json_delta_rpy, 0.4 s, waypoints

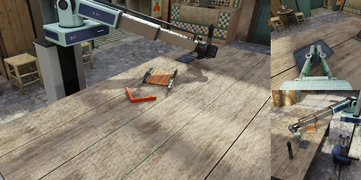R 546 615 54, -83 41 -37, 45 89 0, 5. Base. Camera 1292 -750 610, -60 63 -50, 73 68 0

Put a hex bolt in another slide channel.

{"arm": {"position": {"x": -18.0, "y": -146.3, "z": 32.1}, "rotation": {"roll": -11.6, "pitch": -22.4, "yaw": -12.2}, "grip": 0.02}, "base": {"forward": 0.0, "left": -0.1, "turn_left": 0.0}}
